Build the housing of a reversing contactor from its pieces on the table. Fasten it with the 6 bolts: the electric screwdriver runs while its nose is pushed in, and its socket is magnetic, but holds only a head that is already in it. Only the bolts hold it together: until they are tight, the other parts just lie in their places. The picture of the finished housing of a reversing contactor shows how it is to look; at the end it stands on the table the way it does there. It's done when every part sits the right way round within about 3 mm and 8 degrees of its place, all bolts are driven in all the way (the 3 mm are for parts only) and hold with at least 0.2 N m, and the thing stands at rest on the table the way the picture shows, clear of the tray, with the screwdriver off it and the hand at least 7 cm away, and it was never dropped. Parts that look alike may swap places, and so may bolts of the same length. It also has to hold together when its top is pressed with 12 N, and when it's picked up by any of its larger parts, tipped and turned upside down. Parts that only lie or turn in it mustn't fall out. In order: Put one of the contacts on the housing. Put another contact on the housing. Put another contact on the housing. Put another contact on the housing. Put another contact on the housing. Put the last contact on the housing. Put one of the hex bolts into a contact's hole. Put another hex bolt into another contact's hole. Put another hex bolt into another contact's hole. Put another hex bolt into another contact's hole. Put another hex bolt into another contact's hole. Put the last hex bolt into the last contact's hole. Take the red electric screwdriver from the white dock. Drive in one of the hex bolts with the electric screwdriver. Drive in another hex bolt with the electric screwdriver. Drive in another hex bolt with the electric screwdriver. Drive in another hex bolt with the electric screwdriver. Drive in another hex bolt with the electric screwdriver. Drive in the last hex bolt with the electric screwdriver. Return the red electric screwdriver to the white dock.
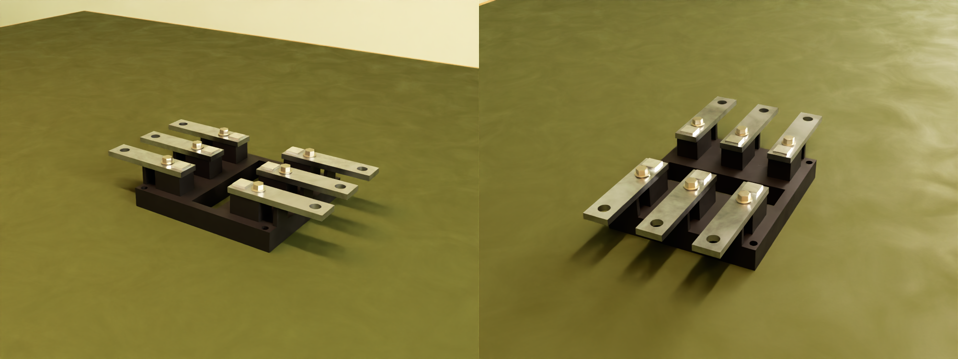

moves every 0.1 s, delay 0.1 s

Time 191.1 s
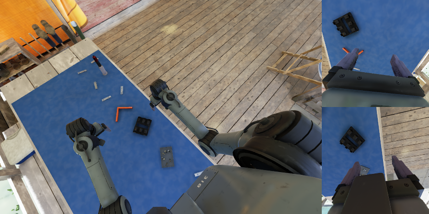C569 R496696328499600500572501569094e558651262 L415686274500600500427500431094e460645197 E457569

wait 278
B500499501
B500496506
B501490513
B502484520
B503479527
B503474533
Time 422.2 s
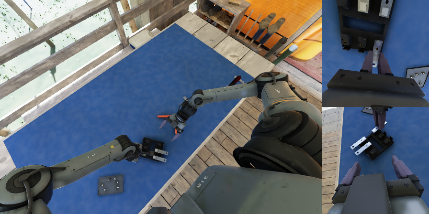C569 R505700278446566448431501573094e606612310 L462715252499600500473500404019e415593227 E457569

L500502500
hold
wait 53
L500502500500500501515
L500502500500500501512
hold
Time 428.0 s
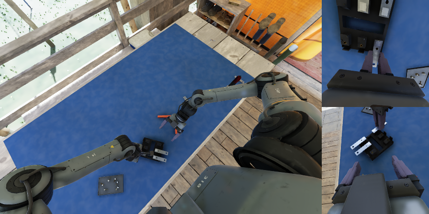C569 R505700278446566448431501573094e606613310 L462716252500600500473500404019e415593227 E457569

hold
hold
hold
hold
hold
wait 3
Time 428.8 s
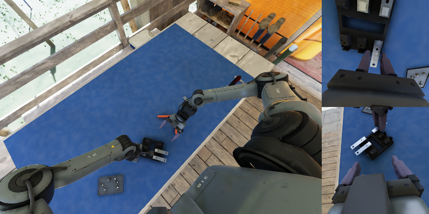C569 R505700278446566448431501573094e606612310 L462716252499600500473500404031e415594227 E457569

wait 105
R501499501500500500475
R503498503501499500500 L500499500
R508494507503498500466 L500497500500500500504
R519487514505496501500 L500494500
R529481521508494501500 L500490500500500500513
R535476526509493501500 L501484501
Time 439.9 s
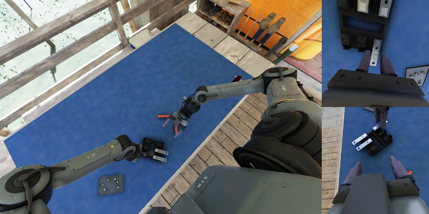C569 R511696282448569450428496569076e609607312 L462714251499600500473500404031e415593227 E457569

R536473527510492501500 L500480500500500500523
R537474528510491501500 L498477500
R539476529509490501500 L496475501500500500506
R540477530509490501500 L492473502
R539477531510491500500 L489470502
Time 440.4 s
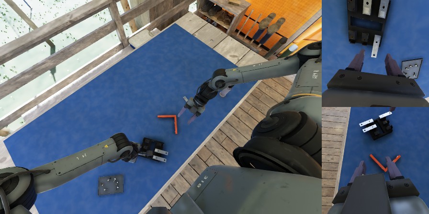C569 R532682298454577456418483555060e619580314 L461702252499600501474500404059e411584226 E457569

R539478531510491500500 L488468502
R539478530509490500500 L488468503
R538478531509490500500 L488468504
R538479531509490500500 L487467503
R540481531509489500500 L485468502
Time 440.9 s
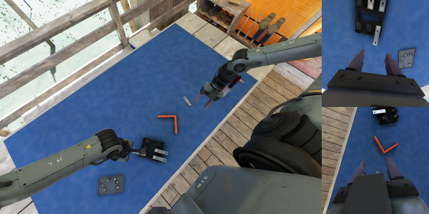C569 R554669315462585463410474534060e621554311 L454684254499600501474500404059e406571222 E457569

R541481531508489500500e499473489 L485469502
R540481530508489499500 L487469503
R539481529509489499500 L488469503
R540482530508489499500 L487468505
R540483530508489498500 L486469505
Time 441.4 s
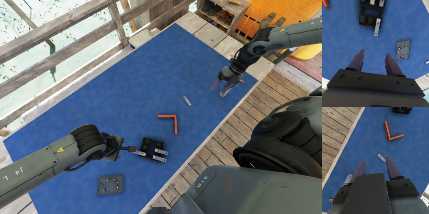C569 R577658332470591471405471510060e620537305 L446665255499600501474500404059e401556214 E457569

R540485530508489498500 L485468504
R540487530507489498500 L485467503
R540488529507488498500 L485467503
R539487529508488498500 L485467504
R540486530508488498500 L485467503
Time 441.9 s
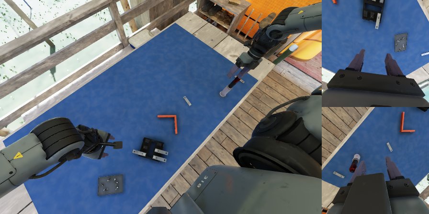C569 R599650348478595478405475484060e616530305 L438647257499600501474500404059e399545206 E457569

R540486532507488497500 L485468502
R539487532506489497500 L485471502
R539488532506489497500 L487474503
R540490531507488497500 L490480503
R540490531507488496500 L494486502
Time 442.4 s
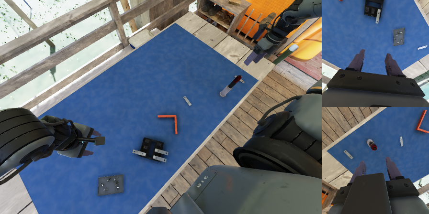C569 R622642366487598487410483460060e611529309 L430631259499600501474500404059e399536198 E457569

R541490531506488496500 L497492501e502492499
R541489531505488496500
R541491531506488496500
R540493530506488496500 L500501499
R536494527505489496500
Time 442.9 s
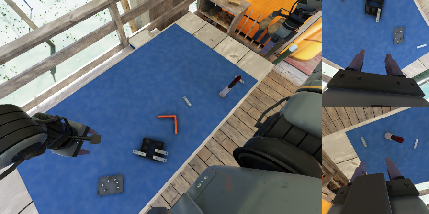C569 R645638383496600496421494439060e608538316 L429629259499600500474500404059e400533196 E457569

R529496522504491496500
R518498513502495497500
R508500506501498499500
R503500503
hold
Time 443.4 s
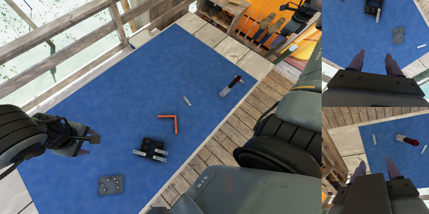C569 R656636391501600500429500430060e608550321 L429629259499600500474500404059e400533196 E457569

hold
hold
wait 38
R500503500 L500502500
R500508500e500507499 L500508500e501508500
R500514500e500514499 L500515500e501516500
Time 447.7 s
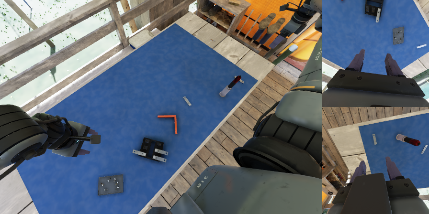C569 R656637391501600500429500430060e608551321 L429629259499600500474500404059e399534196 E457569

R500520499e500520500 L500520499e500521499
R500524500e500524500 L499523500e500524500
R500529500e500529500 L500528500e500529500
R500531500e500532500 L500531500e501532500
R500533500e499534499 L500533500e502534499
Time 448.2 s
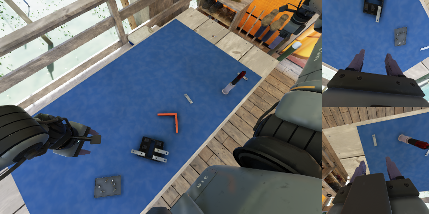C569 R658637400501600500430500429060e611550329 L433630264499600500475500403059e404532201 E457569

R500533500e499534498 L500533500e504535498
R500532500e499532497 L500532500e505534496
R500528501e498529496 L500529501e507532495
R500525500e498526496 L500525501e508528495
R500520500e498521495 L500519500e509523494
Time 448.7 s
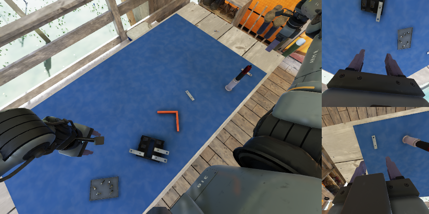C569 R660640398501600500430500429060e614553329 L435633263499600500475500403059e404536202 E457569

R500514500e498515495 L500513500e509517494
R500507500e498508496 L500507500e508510494
Le507505496
hold
hold
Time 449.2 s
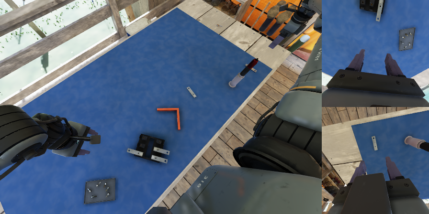C569 R660634394501600500429500429060e613549324 L434627260499600500474500403059e405531198 E457569

hold
hold
hold
R500502500 L500502500
R500506500 L500506500
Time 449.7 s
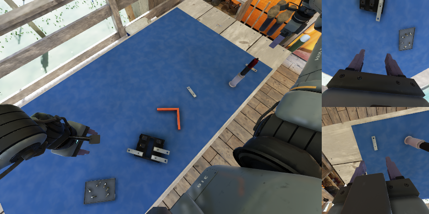C570 R655634397501600500430500429060e609549326 L430626262499600500475500403059e401531199 E457569

R500512500 L500512500e501513500
R500518500 L500518500e501521499
R500523499e499522498 L500523499e502525499
R500526500e499525499 L500526500e502527499
R500530500e499530499 L500531500e502532499
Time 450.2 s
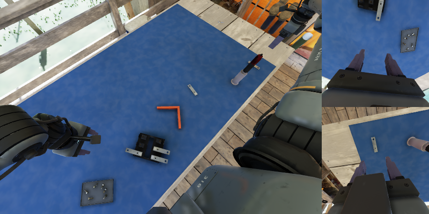C569 R657636397501600500429500429060e610549327 L431628263499600500475500403059e402531200 E457569

R500533500e499533498 L500533500e503534498
R500534500e499534498 L500533500e504535497
R500533500e499533497 L500532501e506535496
R500530500e498531496 L500530500e507534495
R500527500e498528495 L501526500e508530494
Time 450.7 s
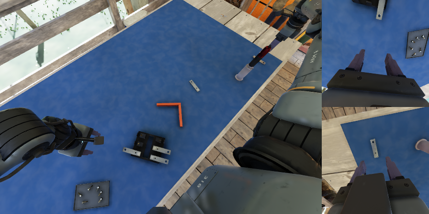C569 R659642397501600500430500429060e613555327 L434635261499600500475500403059e403537200 E457569

R500522500e498523495 L501522500e510525494
R500516501e498517495 L500517500e510520494
R500509501e498511495 L500510501e509514494
R500504500 L500504501e509507494
hold
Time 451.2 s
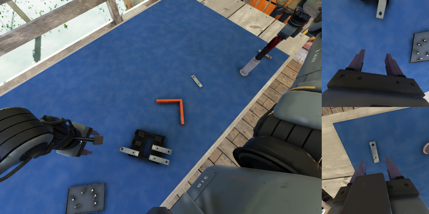C569 R661637391501600500429500430060e614551322 L435630259499600500474500404059e403534197 E457569

hold
hold
hold
hold
hold
R500500500
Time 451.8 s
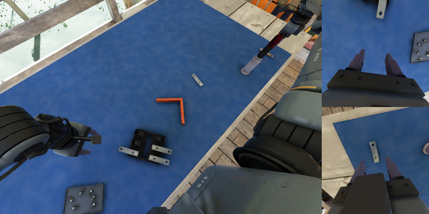C569 R660636399501600500429500429060e613552329 L434629265499600500475500403059e405533202 E457569

L500500500
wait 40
R501501499500500500483
R502504498
R505509494500499500478
R511517489
R515522486500499499500
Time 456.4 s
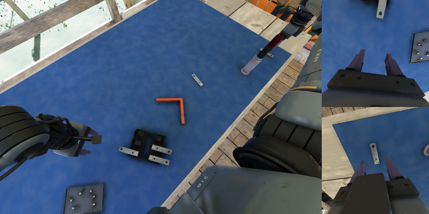C569 R661638398501600500430500429060e614552328 L434629265499600500475500403059e405533202 E457569

R515522485500498499500
R512520489
R506517495
R502513499
R500509501
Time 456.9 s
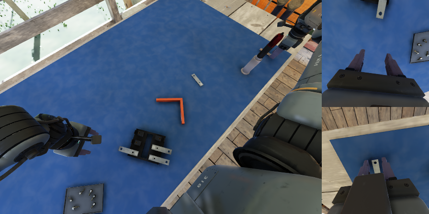C569 R668649392502600500431501427038e618557326 L434629265499600500475500403059e405533202 E457569

R500505500
R500502500
hold
R500502500501500500470
hold
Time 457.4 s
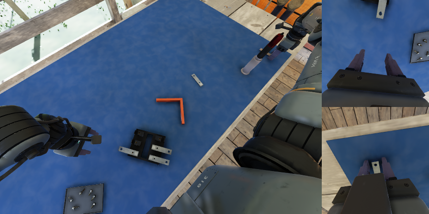C569 R668652392501600500431501427038e618559327 L434629265499600500475500403059e405533202 E457569

hold
hold
hold
hold
hold
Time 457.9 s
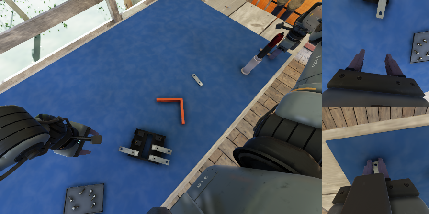C569 R667652392501600500431501427019e618559326 L434629265499600500475500403059e405533202 E457569

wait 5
R501500501 L500499500
R501497501 L500495500
R501490501 L500489500e500489501
R500482501 L500483500e500481502
R500477501 L500478501e500476502
R500474500e500475500 L500475501e500474501
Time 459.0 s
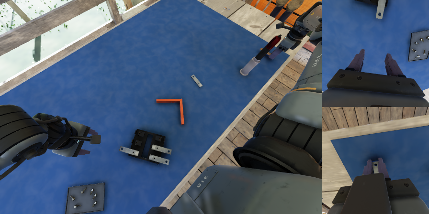C569 R670645394502600501431502427019e621553329 L437622267499600500475500403059e407527205 E457569

R500470500e500470501 L500470500e499470501
R500467500e499467501 L501468500e499467502
R500466500e500466501 L500467500e497465503
R500467500e501467501 L500467500e496464503
R500468500e501468502 L500468499e494465505
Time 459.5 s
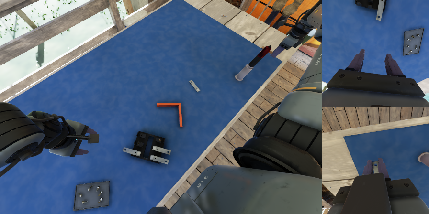C569 R667646389502600501432502427019e617553323 L434623262499600500475500403059e406528198 E457569

R500471499e502471502 L500471500e492467506
R500474500e502474503 L500475500e491470507
R500479500e502479503 L500480500e490474508
R500486500e503485503 L500486500e490479508
R500492500 L500492499e490486507
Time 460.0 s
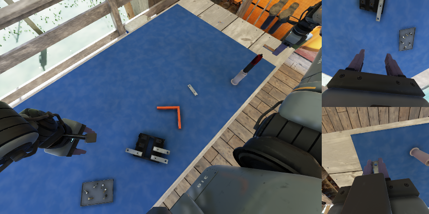C569 R665642390502600501431501427019e615549324 L431619263499600500475500403059e404525199 E457569

Le492493506
L500500500
hold
hold
L500498500
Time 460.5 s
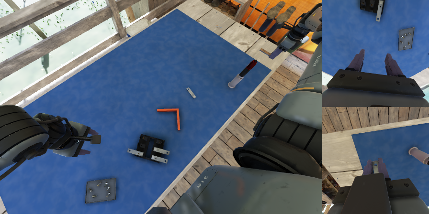C569 R668650387502600501431501428019e618556321 L434627260499600500474500403059e405531198 E457569

hold
R500498501 L500498500
R500493500 L500494500
R500487500 L500488500e500487501
R500481501 L500481500e500479502
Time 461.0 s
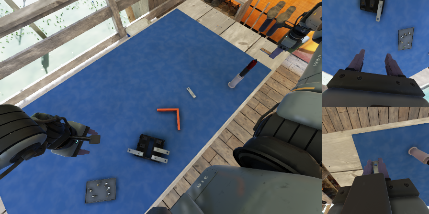C569 R668649387501600501431501428019e618555321 L434625260499600500474500403059e405530197 E457569

R500476501 L500476501e499475502
R500473500e500473501 L500474500e499473502
R500470499e500469501 L500470500e499468502
R500467500e500467501 L500467500e498466502
R500466500e501466501 L500466500e496465503
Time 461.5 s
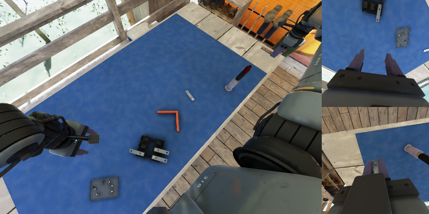C569 R668645391502600501432502427019e618551325 L435621263499600500475500403059e407526199 E457569

R500466500e502466501 L500467500e495464504
R500469500e503468502 L500469500e493464506
R500472500e503470503 L500471500e491466507
R500475501e503473503 L500475500e490470508
R501480501e503477503 L500481500e489474509
